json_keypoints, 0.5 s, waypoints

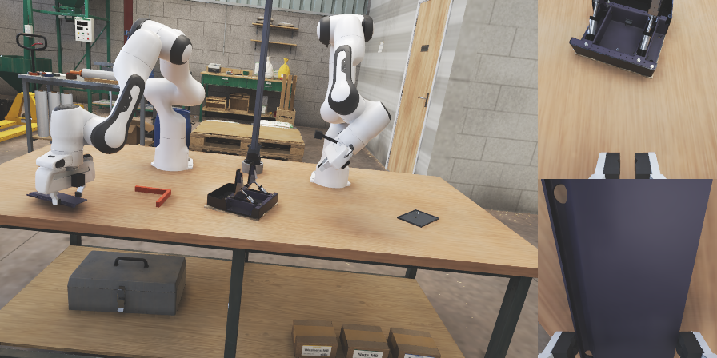R 614 -552 37, 4 -2 -100, -94 32 -4, 73. L 451 253 177, -1 -64 -77, -100 2 0, 11. Camera 1781 46 527, -95 2 -30, -1 99 10
{"right": {"points": [609.8, -550.6, 157.1, 658.3, -567.5, 39.2, 570.6, -537.3, 35.3]}, "left": {"points": [452.3, 329.5, 269.1, 435.2, 253.0, 176.9, 465.8, 252.3, 176.9]}}

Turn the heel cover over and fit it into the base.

{"right": {"points": [610.6, -552.5, 167.2, 654.9, -567.7, 48.8, 574.1, -541.1, 45.7]}, "left": {"points": [451.6, 328.6, 268.7, 434.4, 252.1, 176.5, 465.0, 251.4, 176.6]}}
